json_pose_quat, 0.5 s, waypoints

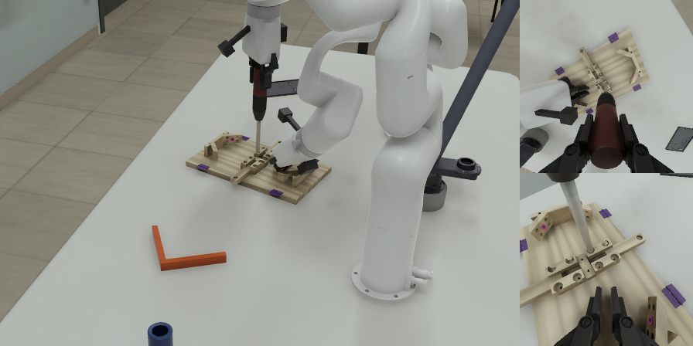R 335 -3 42, 48 -51 -71, -73 -69 0, 12. L 411 -44 239, 1 -1 -100, 69 -72 1, 34. Camera 65 1464 896, 19 -84 -51, -97 -24 4
{"right": {"position": [0.335, -0.003, 0.042], "rotation": [0.148, 0.850, -0.367, 0.348], "gripper": 0.012}, "left": {"position": [0.411, -0.044, 0.239], "rotation": [0.007, 0.928, 0.372, 0.000], "gripper": 0.034}}

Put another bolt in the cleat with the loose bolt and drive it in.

{"right": {"position": [0.335, -0.005, 0.037], "gripper": 0.011}, "left": {"position": [0.411, -0.043, 0.233], "rotation": [0.005, 0.928, 0.372, 0.001], "gripper": 0.000}}
